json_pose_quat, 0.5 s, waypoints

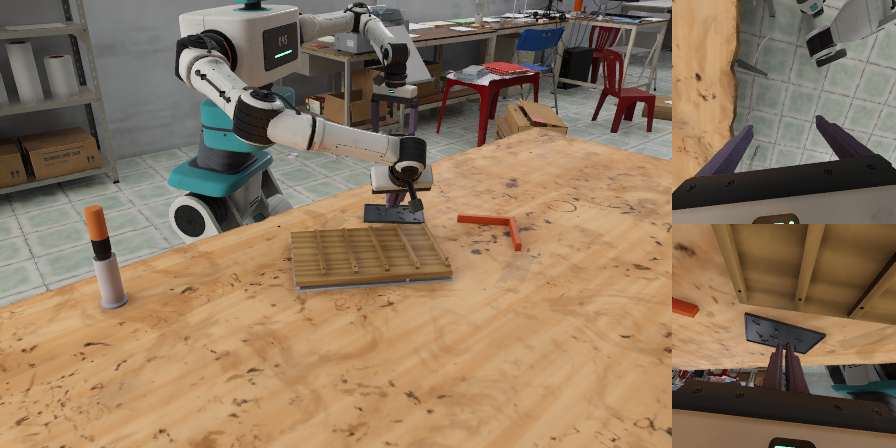R 486 -138 44, -27 64 -72, -91 -41 -3, 6. L 376 299 62, 0 1 -100, -97 23 0, 116. Base. Camera 751 -1279 580, -30 84 -45, 94 34 0
{"right": {"position": [0.486, -0.138, 0.044], "rotation": [0.215, -0.781, 0.499, 0.309], "gripper": 0.006}, "left": {"position": [0.376, 0.299, 0.062], "rotation": [0.003, -0.619, 0.785, 0.001], "gripper": 0.116}, "base": [0.000, 0.000, 0.000]}

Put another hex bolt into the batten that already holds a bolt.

{"right": {"position": [0.507, -0.157, 0.079], "rotation": [0.273, -0.890, 0.336, 0.144], "gripper": 0.000}}
